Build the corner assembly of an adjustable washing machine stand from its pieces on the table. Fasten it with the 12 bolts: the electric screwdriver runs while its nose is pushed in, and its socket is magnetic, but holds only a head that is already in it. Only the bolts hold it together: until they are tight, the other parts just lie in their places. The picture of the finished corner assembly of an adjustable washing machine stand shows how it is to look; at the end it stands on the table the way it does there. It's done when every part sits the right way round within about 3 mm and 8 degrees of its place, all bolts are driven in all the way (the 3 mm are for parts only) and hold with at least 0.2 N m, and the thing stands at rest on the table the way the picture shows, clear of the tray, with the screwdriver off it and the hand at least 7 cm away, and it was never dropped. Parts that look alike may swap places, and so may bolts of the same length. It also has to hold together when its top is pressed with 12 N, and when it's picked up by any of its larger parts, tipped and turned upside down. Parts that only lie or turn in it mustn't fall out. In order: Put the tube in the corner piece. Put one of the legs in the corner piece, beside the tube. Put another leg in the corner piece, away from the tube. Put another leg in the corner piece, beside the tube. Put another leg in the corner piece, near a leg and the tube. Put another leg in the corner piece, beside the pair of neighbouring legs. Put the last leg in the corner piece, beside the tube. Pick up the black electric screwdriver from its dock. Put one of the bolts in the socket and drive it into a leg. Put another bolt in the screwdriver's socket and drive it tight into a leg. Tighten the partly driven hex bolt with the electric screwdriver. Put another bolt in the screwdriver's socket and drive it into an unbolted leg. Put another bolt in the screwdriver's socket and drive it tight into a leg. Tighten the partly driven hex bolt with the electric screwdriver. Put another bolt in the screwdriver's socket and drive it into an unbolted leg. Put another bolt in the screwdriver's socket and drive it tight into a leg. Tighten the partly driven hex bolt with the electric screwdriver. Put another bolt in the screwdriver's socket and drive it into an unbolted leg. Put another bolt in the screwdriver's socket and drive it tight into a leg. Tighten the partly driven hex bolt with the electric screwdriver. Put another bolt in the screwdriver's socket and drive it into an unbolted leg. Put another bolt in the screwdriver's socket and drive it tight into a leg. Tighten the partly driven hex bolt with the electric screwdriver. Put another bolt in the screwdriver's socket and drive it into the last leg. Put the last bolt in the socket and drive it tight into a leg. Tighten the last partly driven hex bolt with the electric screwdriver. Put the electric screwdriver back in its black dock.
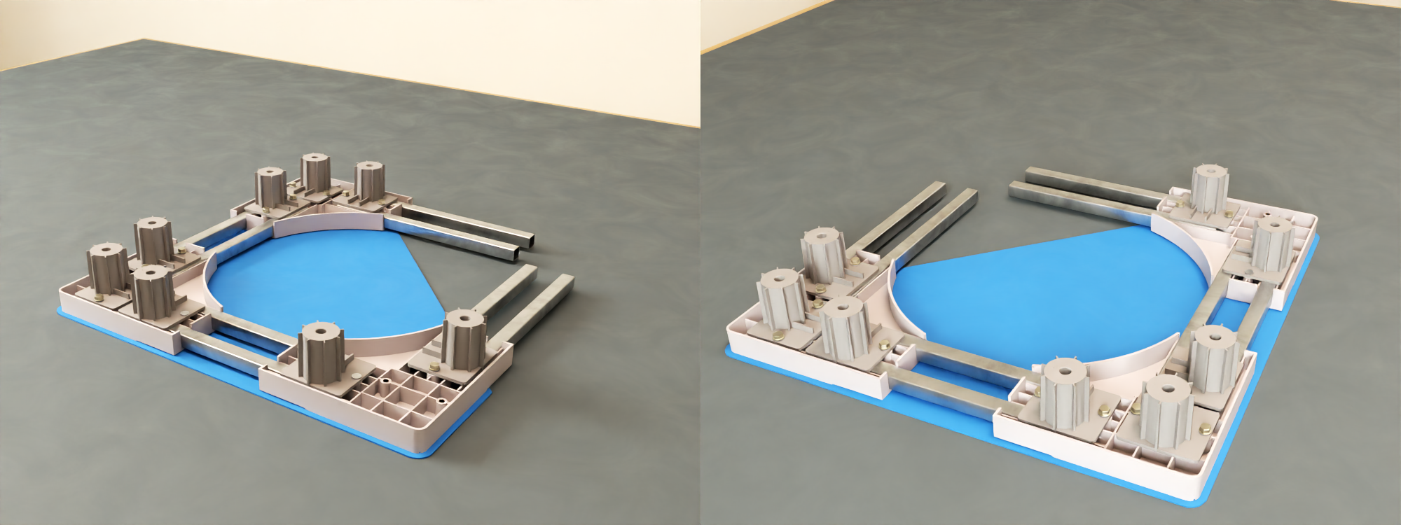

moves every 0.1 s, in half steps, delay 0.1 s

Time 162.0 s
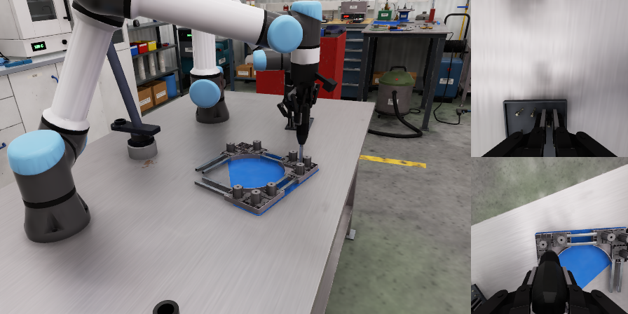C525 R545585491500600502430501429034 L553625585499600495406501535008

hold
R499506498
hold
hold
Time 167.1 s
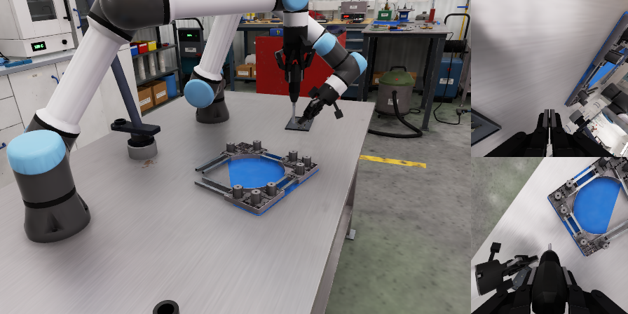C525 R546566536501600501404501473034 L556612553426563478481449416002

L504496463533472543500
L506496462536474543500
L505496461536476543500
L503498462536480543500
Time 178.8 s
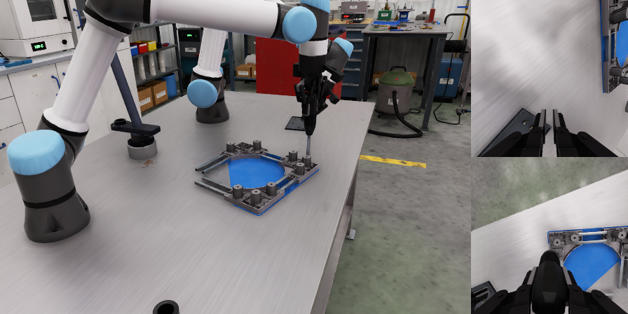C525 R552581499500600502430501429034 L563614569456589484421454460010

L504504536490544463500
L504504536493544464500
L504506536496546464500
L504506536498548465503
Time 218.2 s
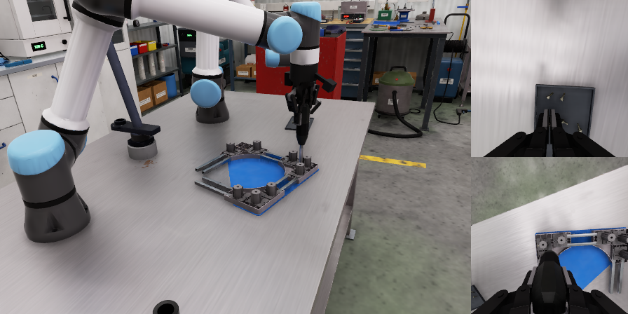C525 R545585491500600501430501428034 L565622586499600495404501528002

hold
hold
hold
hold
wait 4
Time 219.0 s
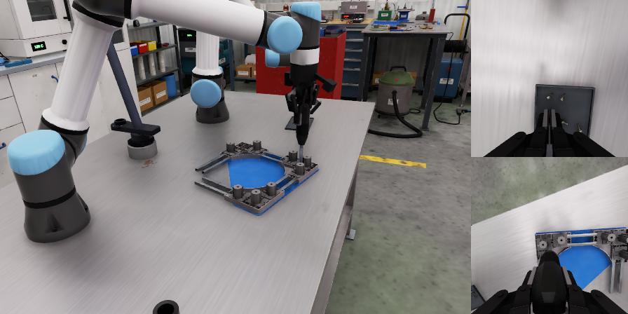C525 R545585491500600501430501428034 L565622586499600495404501528002

hold
hold
hold
hold
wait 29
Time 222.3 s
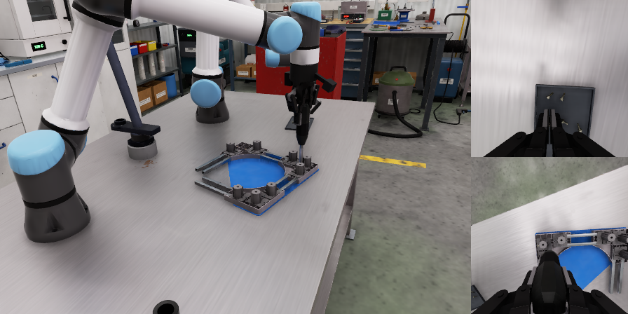C525 R545586491500600501430501428034 L565622586499600495404501528002

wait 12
R500500500
R502488499 L500488500
R502470499 L499472498500498500500
R502438503500502500500 L499464491498488508500
R501418509500504500500 L498466479497476517500
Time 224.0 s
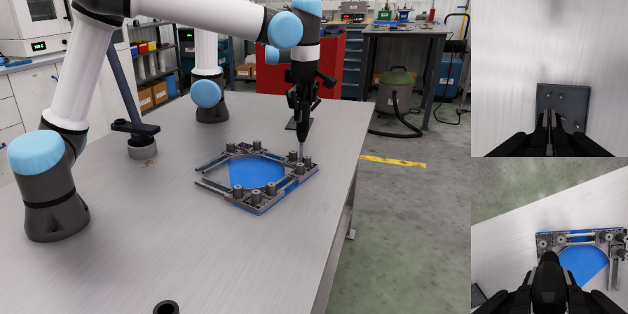C525 R545581491500600501430501429034 L565618586499600495403500526002

R501410519500508500500 L497478471499466524500
R500406529500512500500 L494490466501456531500
R499406539500514500500 L493498461502452535500
R499408546500514500500 L495498460503452537500
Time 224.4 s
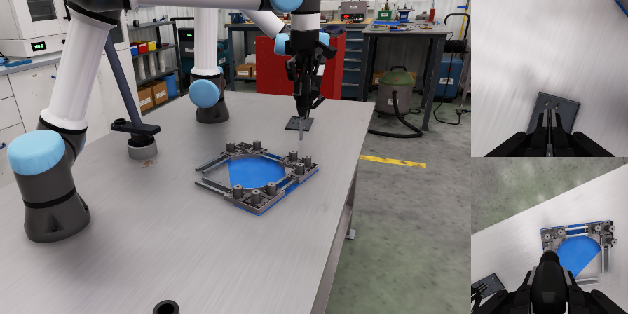C525 R545562496500600501425501434034 L564614579482598491402482498002

R501416552500516500500 L493498461506452537500
R499426560500520500500 L492498462507452536500
R497450572500526500500 L493498461512454536500
R494478585500530500500 L492498460514456539500
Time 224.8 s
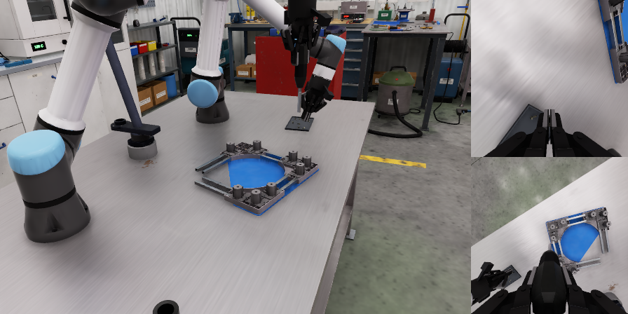C525 R545545508501600500417501445034 L563613571461591486417459463002

R491514583500528500500 L492498460517458539500
R489544570502522499500 L493498461518458538500
R491566559503520501500 L493498461521460539500
R492574556500520500500 L493498461522462541500
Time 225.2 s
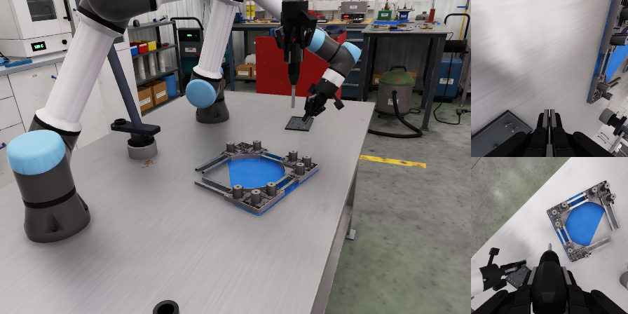C525 R542550525501600501407501462034 L561613562442579482447446434002

R499568546500516500500 L493498461525464541500
R507554536502510499500 L494498463528466542500
R516534523502506499500 L494498463530468542500
R523520516 L493498461530470542500
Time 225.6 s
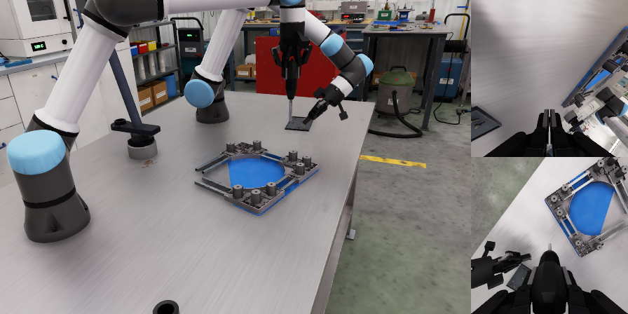C525 R543564534500600501404501472034 L560612553425563478484451414002

R520506508 L495498460530474542500
L495498460533476543500
L494496463535478542500
L494496463536480543500
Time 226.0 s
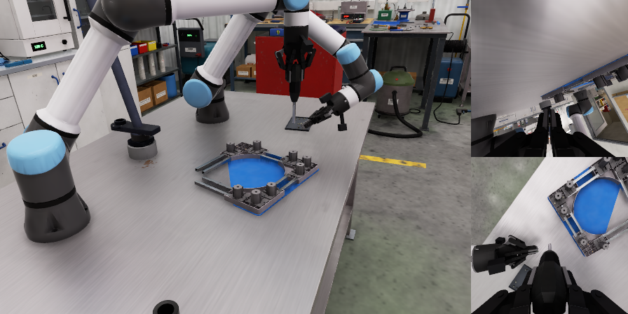C525 R546566536501600501404501473034 L558611545413544476514474404002

L491496468530484535500
L482498473521490524500
L475500481512496514500
L469500487504498507500
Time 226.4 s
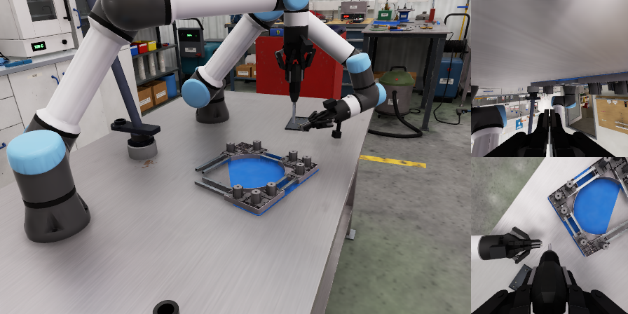C525 R546566536501600501404501473034 L555611538408528474526498404002

L477500494
hold
hold
hold
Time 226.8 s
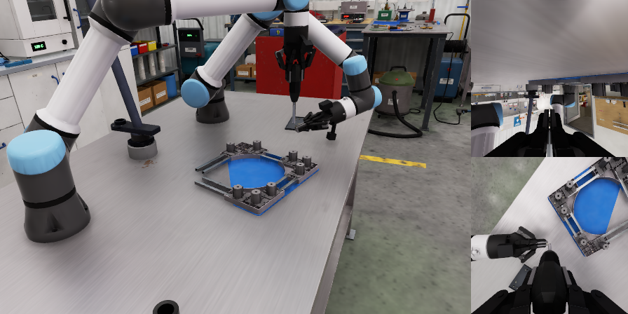C525 R546566536501600501404501473034 L552611537407527474527499404002

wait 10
R507502503
R515506504
R515510504
R508508502500498500500
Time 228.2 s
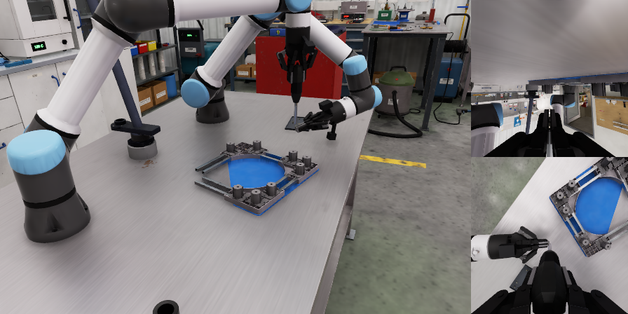C525 R548567536501600501404501473034 L552611537407527474527499404002

R501504502500476500500
R499502498500450500500
R499500498500434500500
R502500499500428500500
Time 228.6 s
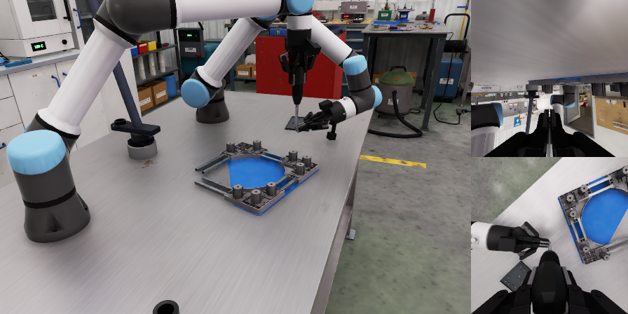C525 R548569536500600501417501444034 L552611537407527474527499404002

R501500502500428500500
R501498504500426500500 L500498500
R497498502500426500500
R495500496500428500500
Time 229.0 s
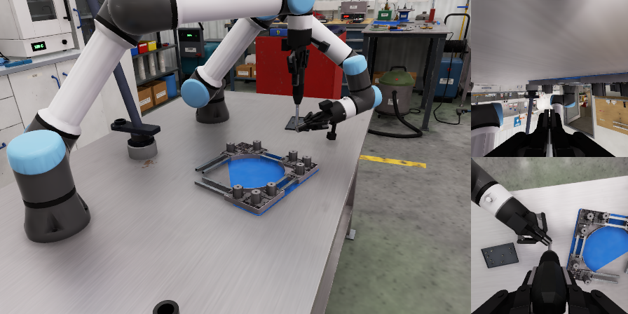C525 R549569537500600501454501411034 L552611537407527474527499404002

R498500494500430500500
R504500495500432500500
R504500502500446500500
R501500504500466500500
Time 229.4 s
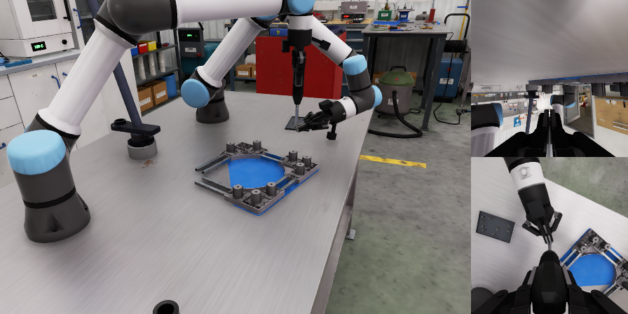C525 R548569536499600501504501400034 L552611537407527474527499404002

R496500505499508498500
R494500499502554499500
R499500496502578499500
R505502497501582502500
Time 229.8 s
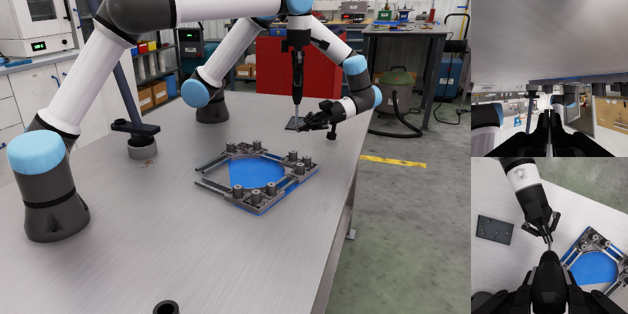C525 R548569536500600501478501402034 L552611537407527474527499404002

R506500501501580502500
R501500504500576500500
R498500504499578498500
R498498504499578498500
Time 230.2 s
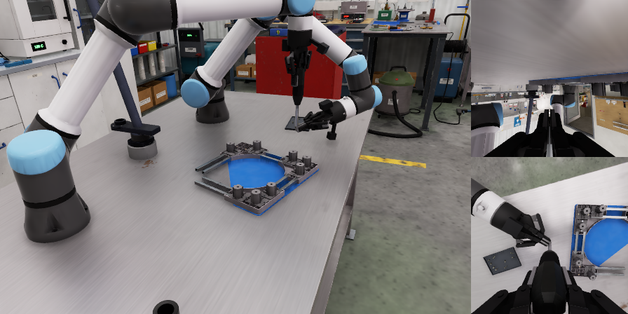C525 R548569537500600501432501427034 L552610537407527474527499404002

R500498500500574500500
R502498499502572499500
R502498499502550499500
R500498500
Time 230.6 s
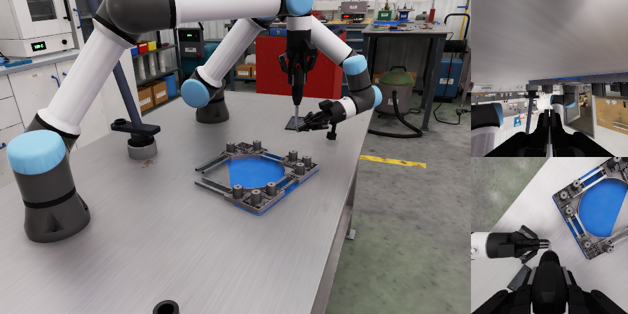C525 R548569537501600501403501476034 L552610537407527474527499404002

R500498500500502500500
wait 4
R500500500
hold
hold
L500500500500500500514
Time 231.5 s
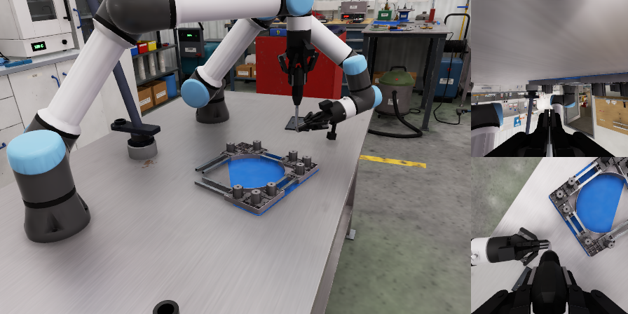C525 R548569537501600501403501476034 L552611537407527474527499404002

R500498500 L500500500500500500509
R500496500
R500494500
hold
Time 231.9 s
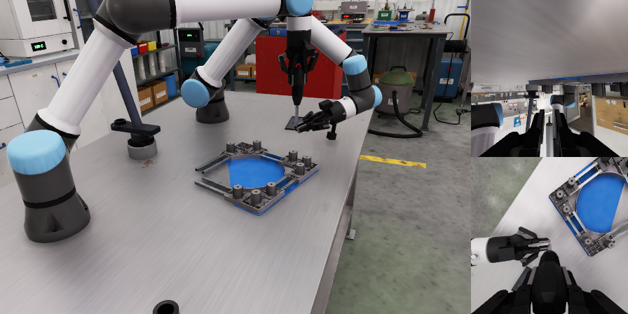C525 R548569537501600501403501476034 L552611537407527474527499404015

hold
hold
hold
hold
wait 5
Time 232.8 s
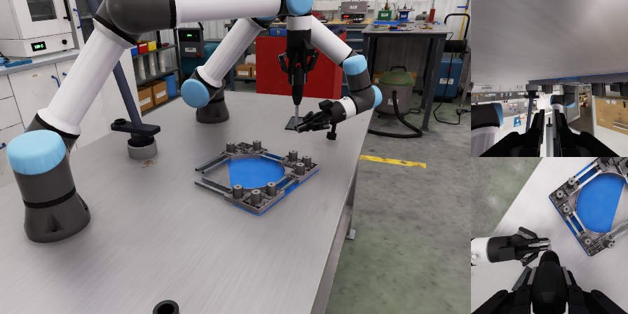C525 R548569537501600501403501476034 L552611537407527474527499404015

hold
hold
hold
hold
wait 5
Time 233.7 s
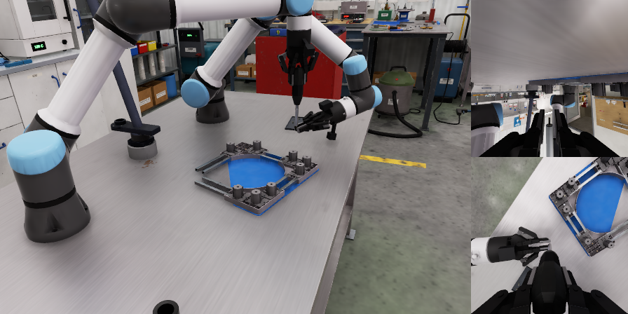C525 R548569537501600501403501476034 L552611537407527474527499404015

hold
hold
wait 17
R499488498 L509498503
R495472496 L524494508
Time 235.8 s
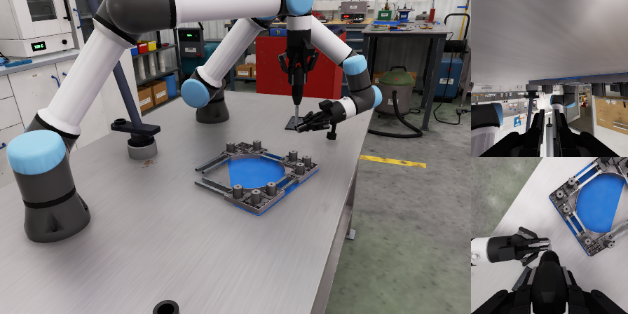C525 R548569537501600501403501476034 L552611537407527474527499404015

R474466486500496500500 L533492517509498499500
R445472472500490500500 L534492526519496497503
R421478461500486500500 L527496533531492492503
R410480459500484500500 L512502540544490487495
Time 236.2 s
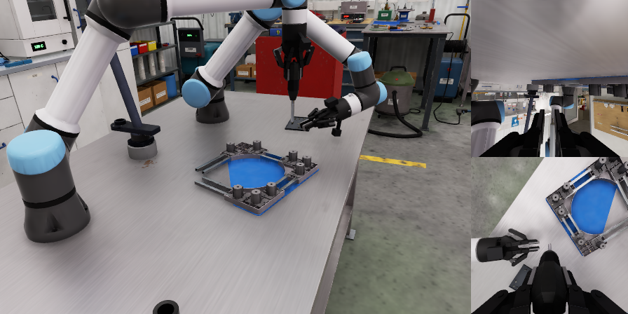C525 R542564533501600501404501473034 L558609540408530474529506404018

R410480459498484501500 L502504542550486486500
R413482457498484501500 L500506543551484483500
R426486453498484501500 L500506543551482483500
R442492449498484501500 L500506543552480480500
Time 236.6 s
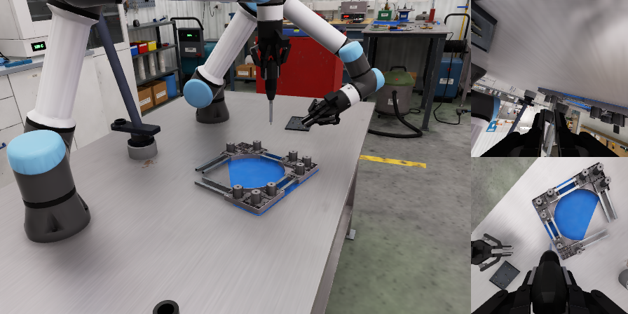C525 R523560524501600501408502461034 L559610550414547479540535415013

R462498446499484503500 L498506544550478478500
R480502444501484502500 L498506544549476480503
R499508441500484500500 L500504543546474479500
R516514434498484501500 L498502544546474479494
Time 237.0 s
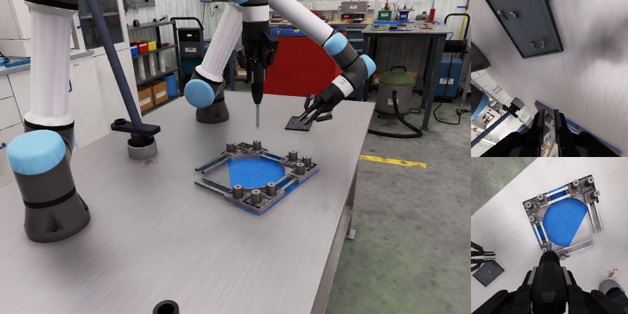C525 R514560512501600502413501450034 L559611559425565486559556442017

R534518432498484501500 L498504544545472477500
R548522432500484500500 L500506543543470474494
R559528427499482498500 L500506543543466474500
R564532426499484498500 L498506544540466473500
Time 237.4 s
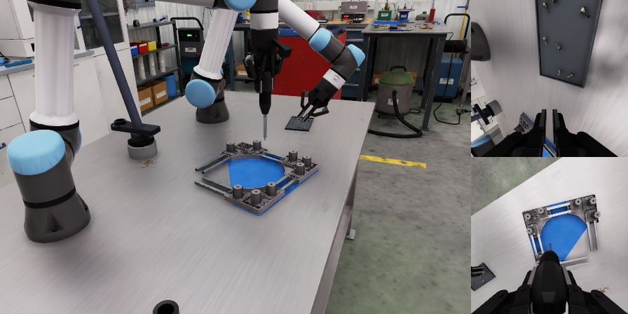C525 R520564498500600502420501440034 L559612569439579495578559477010

R561530433500486500500 L498506544537466473500
R554532440500486500500 L499504542534464472500
R541536456499490498500 L500504543533462471500
R525536476499494498500 L501506545532462469500
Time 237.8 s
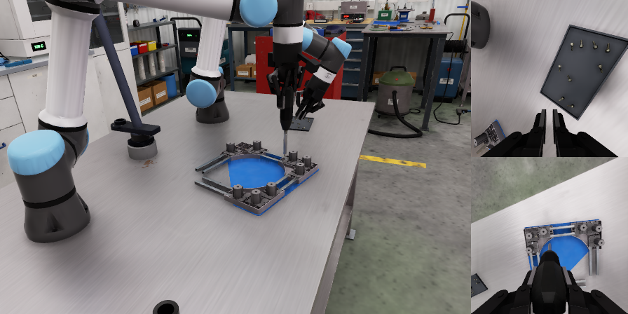C525 R535573481500600502429501430034 L559614580457590505589541521010

R513536491 L499506546529462468500
R505534497 L498504544527462468503
R500526500 L501508540523464470503
R500508500 L501516531519470475495
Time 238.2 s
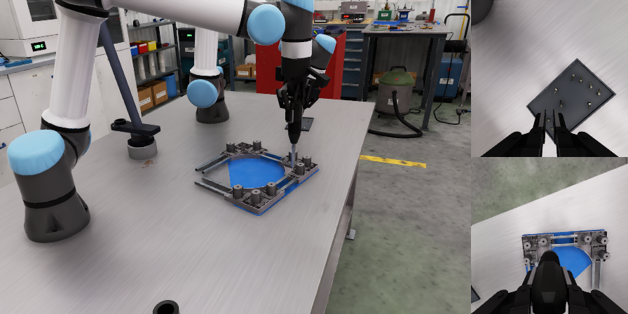C525 R537580479500600501430501429034 L559615589474596513585516550014

L499524520512480482500
L498528511506492491500
L501522504
L500510500502500499500
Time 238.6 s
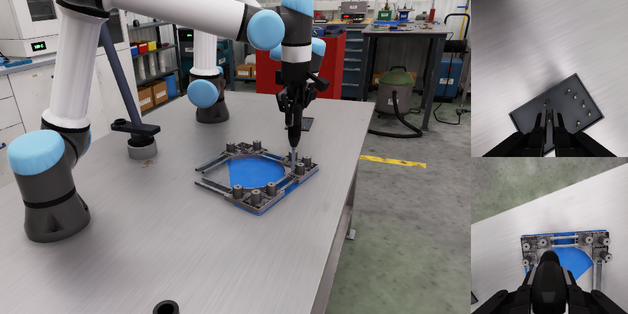C525 R537581479500600501430501429034 L559619594484597519577501564007

hold
hold
L500500500
hold
hold
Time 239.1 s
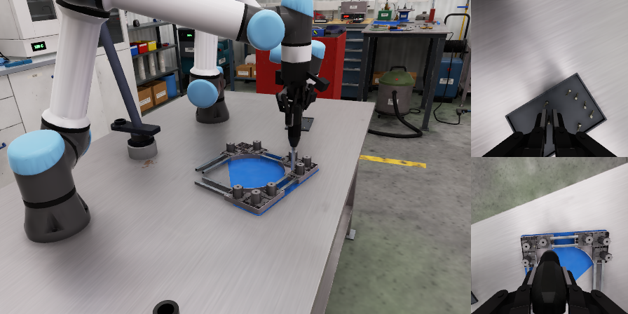C525 R537581479500600501430501429034 L559621594484597520577500564007

hold
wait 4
R503500501
R504504499
R504506499
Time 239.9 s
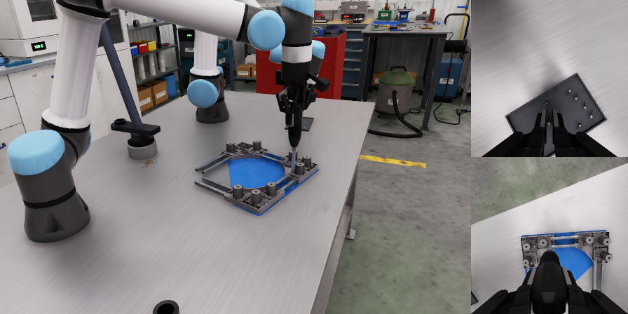C525 R538582479500600501430501429034 L559621594484597520577500564007

R503504501
R502502499
R500502500
R500498500
